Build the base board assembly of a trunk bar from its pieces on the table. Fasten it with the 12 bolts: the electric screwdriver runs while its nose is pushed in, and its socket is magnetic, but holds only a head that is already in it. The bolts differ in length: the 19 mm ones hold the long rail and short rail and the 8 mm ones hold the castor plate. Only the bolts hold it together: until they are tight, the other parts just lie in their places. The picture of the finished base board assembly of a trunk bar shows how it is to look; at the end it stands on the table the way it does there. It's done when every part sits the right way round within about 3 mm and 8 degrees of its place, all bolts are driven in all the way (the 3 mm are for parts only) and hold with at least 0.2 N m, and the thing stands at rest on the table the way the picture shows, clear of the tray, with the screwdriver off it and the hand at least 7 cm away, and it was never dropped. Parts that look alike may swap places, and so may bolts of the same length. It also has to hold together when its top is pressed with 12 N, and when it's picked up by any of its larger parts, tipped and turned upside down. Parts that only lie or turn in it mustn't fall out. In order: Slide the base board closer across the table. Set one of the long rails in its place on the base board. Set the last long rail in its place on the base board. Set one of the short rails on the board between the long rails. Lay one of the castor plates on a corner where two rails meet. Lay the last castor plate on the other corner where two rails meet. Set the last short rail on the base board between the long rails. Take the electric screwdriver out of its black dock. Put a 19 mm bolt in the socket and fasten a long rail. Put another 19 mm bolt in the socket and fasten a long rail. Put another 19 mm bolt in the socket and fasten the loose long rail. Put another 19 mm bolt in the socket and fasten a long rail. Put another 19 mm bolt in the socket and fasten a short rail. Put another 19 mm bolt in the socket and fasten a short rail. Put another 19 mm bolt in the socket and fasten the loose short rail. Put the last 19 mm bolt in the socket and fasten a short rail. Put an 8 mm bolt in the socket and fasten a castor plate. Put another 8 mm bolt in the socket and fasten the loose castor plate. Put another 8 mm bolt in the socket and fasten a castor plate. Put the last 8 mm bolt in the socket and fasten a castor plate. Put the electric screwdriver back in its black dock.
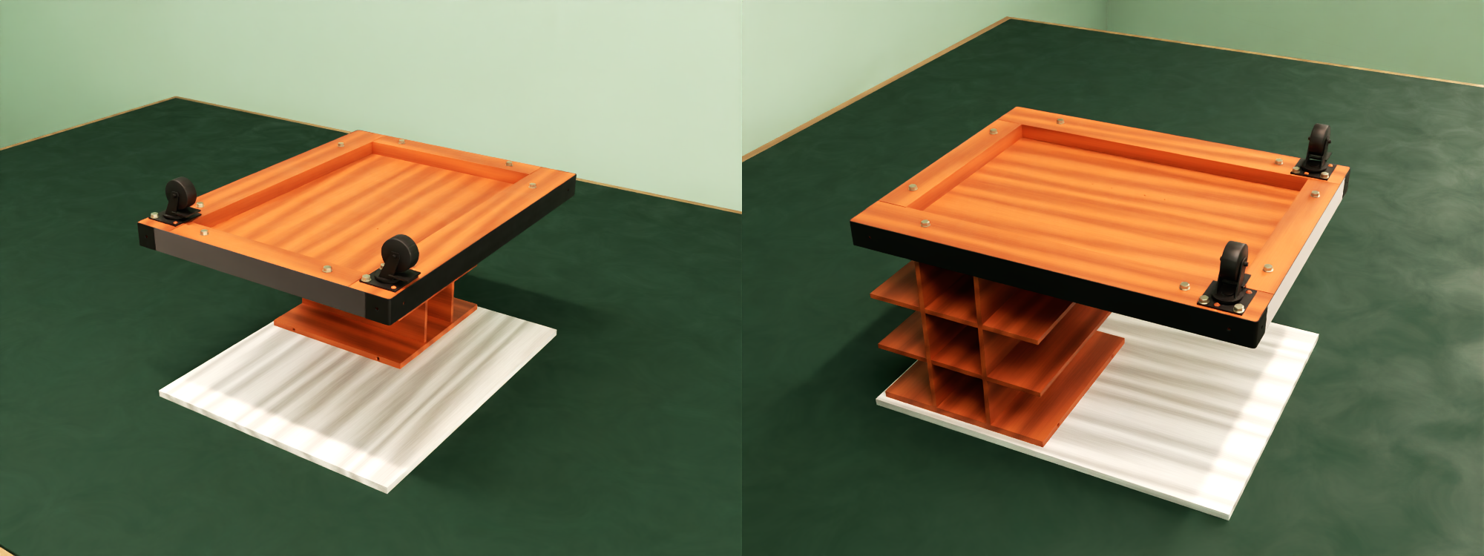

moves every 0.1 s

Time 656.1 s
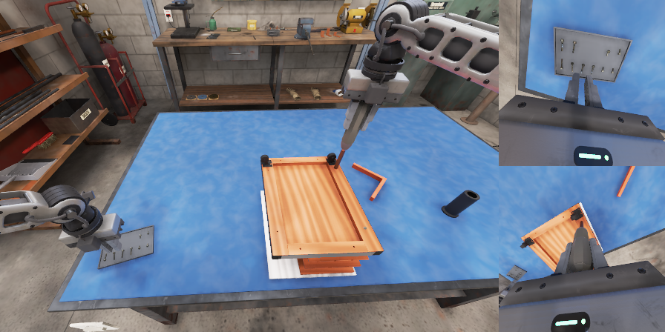C546 R568573357500600501598500478029e601528294 L407640310500600500598500521012e376540262 E500545

hold
hold
R501508501
hold
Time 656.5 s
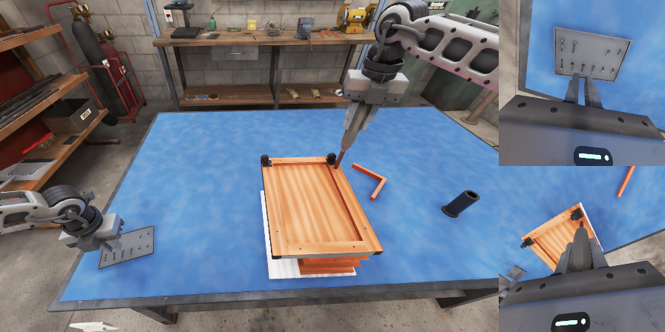C546 R568573357500600501598500479029e601528294 L407640310500600500598500521012e376540262 E500545

hold
hold
hold
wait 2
L501501500500500500503
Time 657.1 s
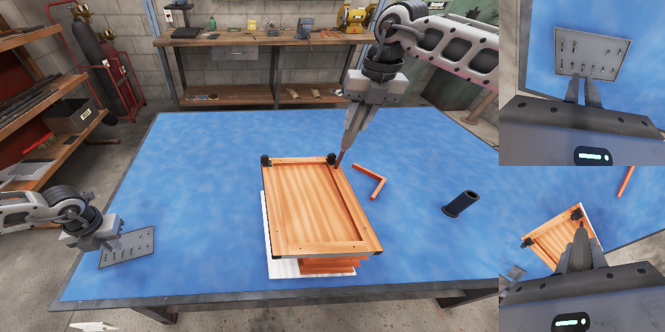C546 R568573357500600501598500478029e601528294 L407640310500600500598500521012e377540262 E500545

L501505500
L500511500499499500495
L500515499
L501515499500499500500
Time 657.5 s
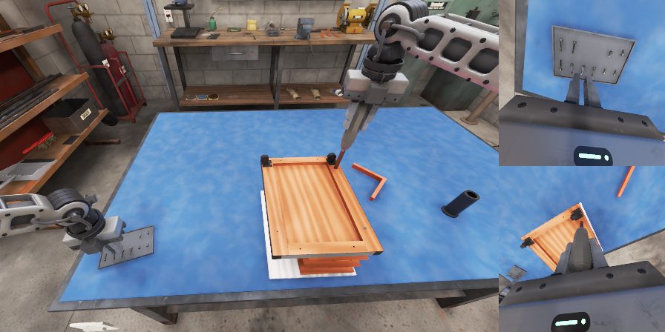C546 R568573357500600501598500478029e601528294 L407643310500600499597500522009e377542264 E500545

L500513499
L500510500
L501509501
L501508501
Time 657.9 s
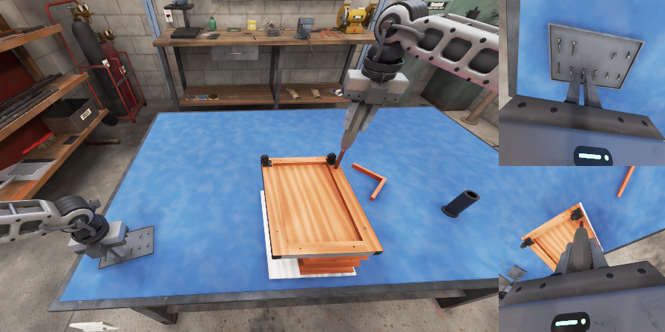C546 R568573357500600501598500478029e601528294 L407649309500600500597500523009e379544266 E500545

L501507501
L501506500
L501504500
hold
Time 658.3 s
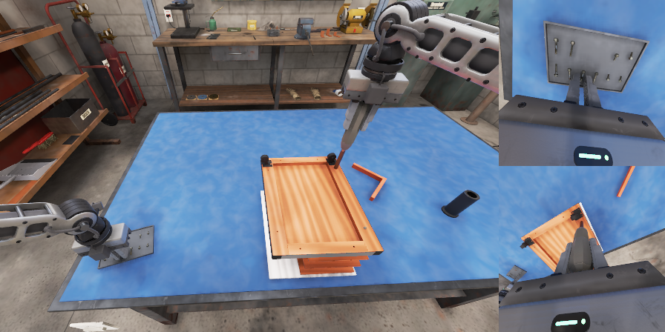C546 R568573357500600501598500478029e601528294 L408651309500600500597500523009e379545267 E500545

hold
hold
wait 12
L500500501500500500491
hold
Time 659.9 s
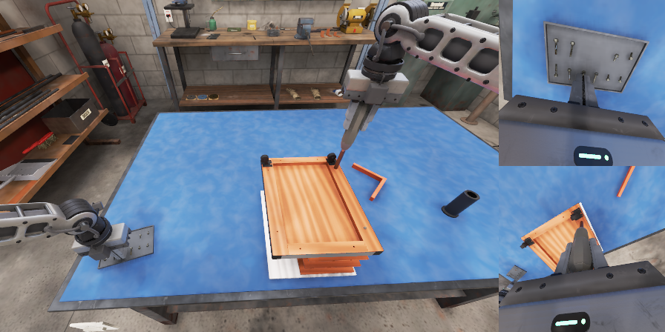C546 R568573357500600501598500478029e601528294 L407651309500600500597500523002e379545267 E500545

hold
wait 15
R501502500 L501495500
R501495500 L502488501500501499500
R501485501 L507480503500504496500
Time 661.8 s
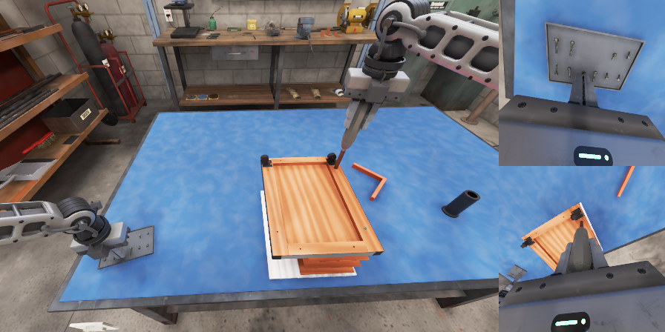C546 R568572357500600501598500478029e601527293 L408649309500600500597500523002e378544265 E500545

R500476501 L515475504500509492500
R494466498 L527478504501516487500
R484465493 L539487505503523481500
R473474487 L545494507506527478500
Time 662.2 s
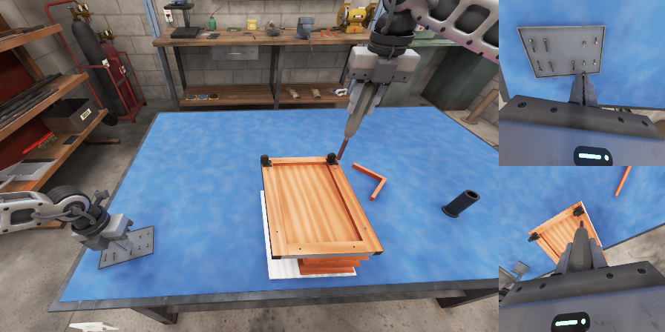C546 R566562357501600501598500478029e598522294 L416640310515599500599485505002e377542263 E500545

R462487482 L546497507509527477500
R456497479e493492503 L546498507511527476500
R455501478 L547498507513526476500
R454501478e488493506 L547498507516525477500
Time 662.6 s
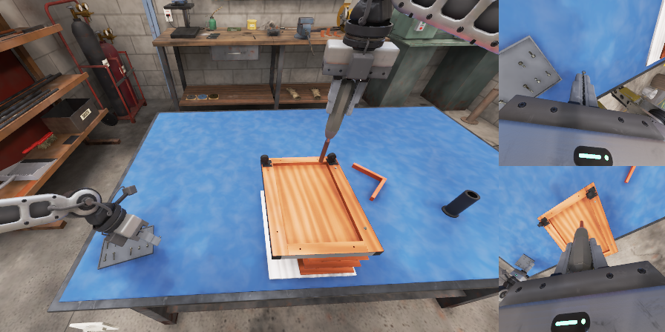C546 R548557348501600501598499478029e595519296 L438639314551586499578453459002e379548266 E500545

R453500478 L546498507518523477500
R453499479 L545497507519521476500
R454499480 L545496507521520476500
R455500479 L545496506523518477500
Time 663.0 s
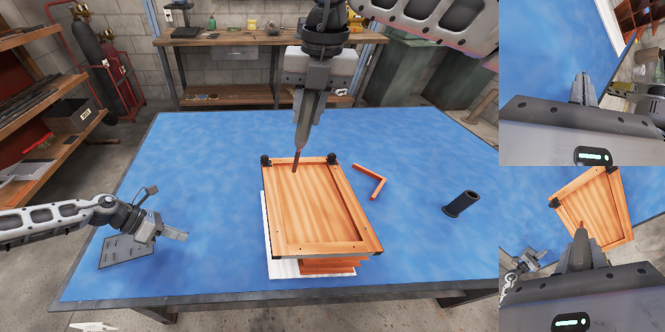C546 R530557340501600501598499478029e586517300 L456638316574567500547447430002e385560268 E500545

R455500477 L545497505525516477500
R455500477 L544496505526514476500e526537502
R455500477 L543495507527512476500
R454501477 L539495508526509479500
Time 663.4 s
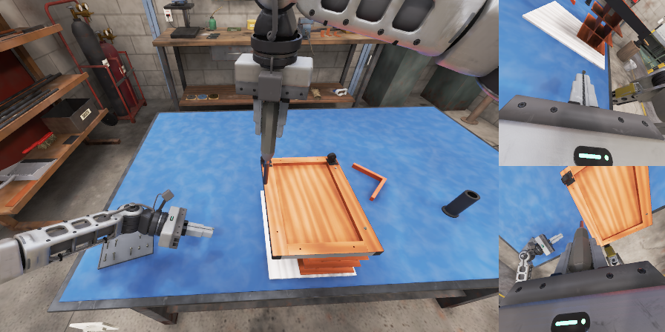C546 R508558329501600501598499478029e574516304 L477636319594533499509471405002e396576269 E500545

R454504478 L536495505524506481500
R460514481 L527496503519503485500
R469528485e477509504 L518497502513502490500
R481540491 L510498502507501495500
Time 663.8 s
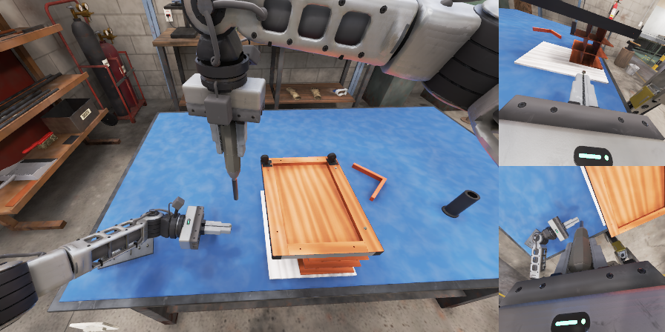C546 R491564321501600500598499478029e561517307 L489634321599511499500498400002e408586269 E500545

R492548496
R499547498
R501540498 L500500500
R501529499
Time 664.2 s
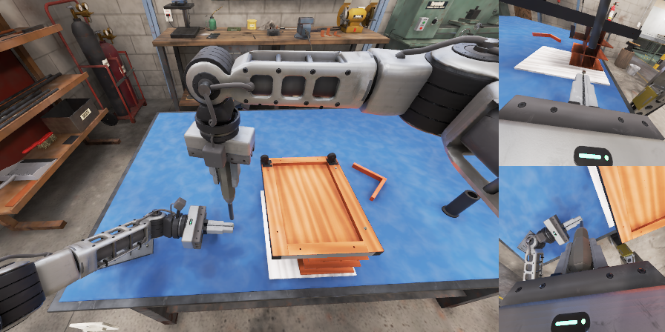C546 R489583320501600500598500478029e560527308 L490634321600509499499500400002e409586269 E500545

R500519501
R500510501
R500503500
hold
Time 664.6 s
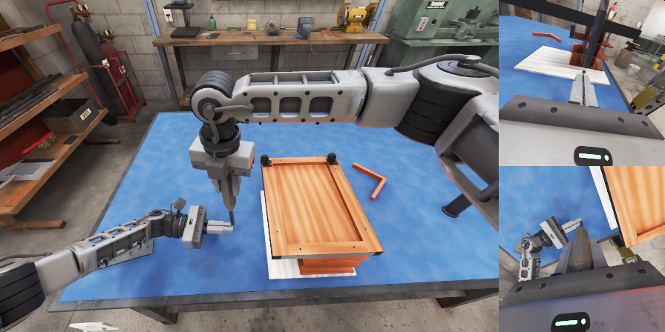C546 R489589320501600500598499478029e560530308 L490634321600510499499500400002e409586269 E500545

hold
hold
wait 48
R500500500
R501502501
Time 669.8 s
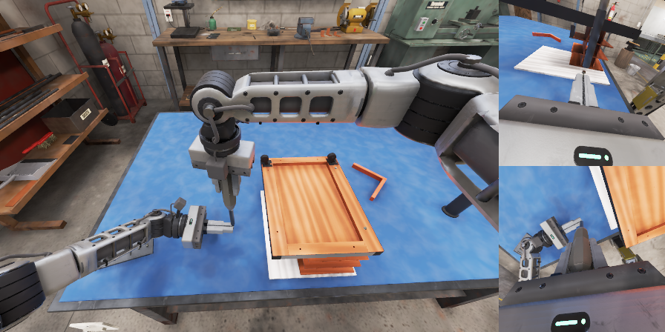C546 R489589320501600500598500478029e560530308 L490634321600510499499500400002e409586269 E500545

R501504501500500501500
R501505501
R501506500
R500505500
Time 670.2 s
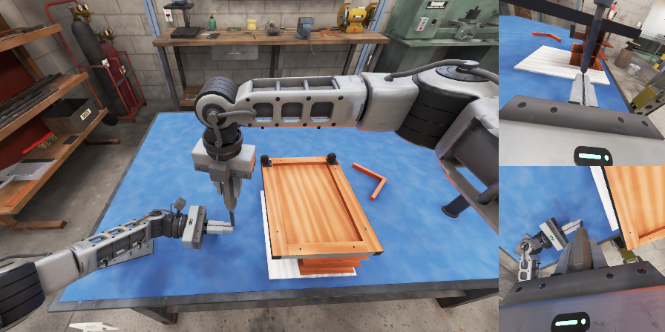C546 R490592321500600500598501478029e561531308 L490634321600510499499500400002e409586269 E500545

R500504499
R500505499 L500498500500500499500
R500507500
R500507500
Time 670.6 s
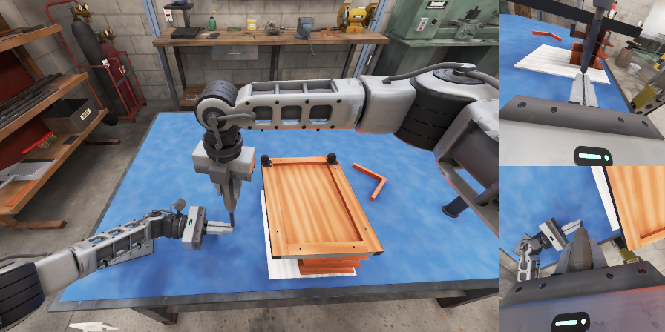C546 R490593321500600500598500478029e561532308 L489634321599510500500500400000e409586269 E500545

R500507500
hold
hold
R500499500500500500500 L500500500500500500500
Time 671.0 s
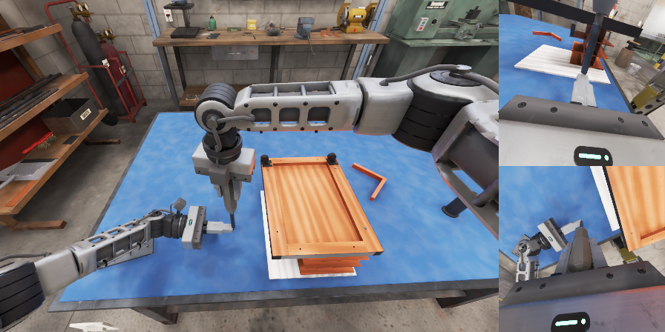C546 R490594321500600500598500478029e560533308 L489634321599510499500500400000e409586269 E500545

hold
hold
hold
hold
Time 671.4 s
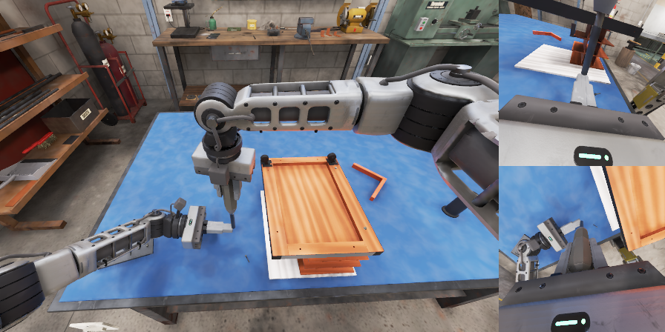C546 R490594321500600499598500478029e560533308 L489635321599511500500500400000e409586269 E500545

hold
hold
hold
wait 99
R500495500
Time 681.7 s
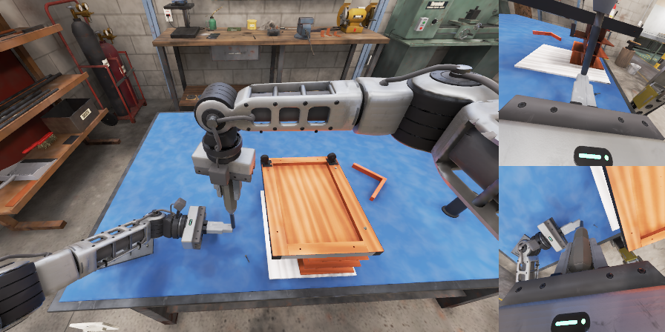C546 R490594321500600500598500478029e560533308 L489635321599511500500500400000e409586269 E500545

R500488499
R501480498501500501500
R502476498
R501470499 L496499500
